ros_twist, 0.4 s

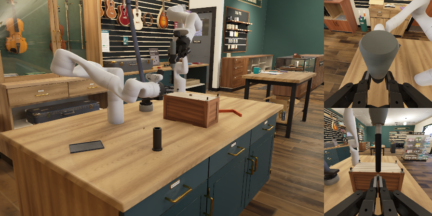R 413 -254 239, -9 99 -10, 100 9 0, 3. L 410 -220 393, 10 -76 -64, -99 -14 1, 30. Camera 1226 -1304 464, -62 75 -24, 77 64 1

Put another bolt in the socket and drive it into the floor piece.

right_twist: {linear: {x: 0.000, y: 0.000, z: 0.000}, angular: {x: 0.00, y: 0.00, z: 0.00}}
right_gripper: {position: 0.004}
left_twist: {linear: {x: 0.002, y: 0.000, z: -0.026}, angular: {x: 0.00, y: 0.00, z: 0.00}}
left_gripper: {position: 0.000}
